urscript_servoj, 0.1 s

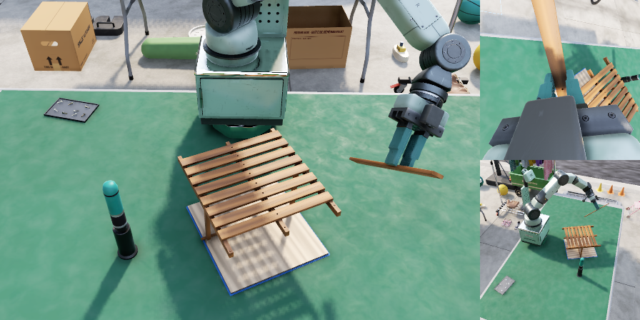R joints -48 44 1 82 -61 60 74, 519 311 309, 66 -38 -64, -2 -87 50, 23. Camera 1165 22 910, -73 -2 -68, -2 100 0
servoj([-0.8454, 0.7760, 0.0132, 1.4314, -1.0575, 1.0557, 1.2853])
rq_move(193)

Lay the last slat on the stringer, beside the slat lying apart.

servoj([-0.7650, 0.7513, 0.0341, 1.4473, -0.9703, 0.9996, 1.3111])
rq_move(255)
